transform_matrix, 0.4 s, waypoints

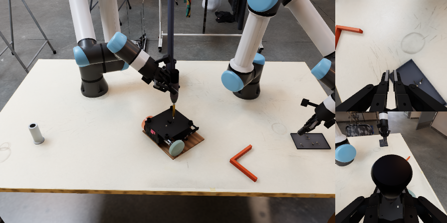R 419 17 280, 14 77 -63, 98 -18 1, 33. L 455 575 87, -5 -43 -90, -81 55 -22, 8. Camera 1334 13 937, -76 -2 -65, -2 100 0
right matrix: 0.106 0.984 0.140 0.419 0.618 -0.175 0.766 0.017 0.779 0.005 -0.627 0.280; gripper: 0.033
left matrix: -0.590 -0.805 -0.052 0.455 -0.713 0.551 -0.434 0.575 0.378 -0.219 -0.900 0.087; gripper: 0.008

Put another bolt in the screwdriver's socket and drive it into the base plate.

right matrix: 0.107 0.984 0.140 0.420 0.620 -0.176 0.765 0.016 0.778 0.005 -0.629 0.273; gripper: 0.023
left matrix: -0.706 -0.708 0.006 0.457 -0.704 0.702 -0.104 0.644 0.069 -0.077 -0.995 0.075; gripper: 0.009
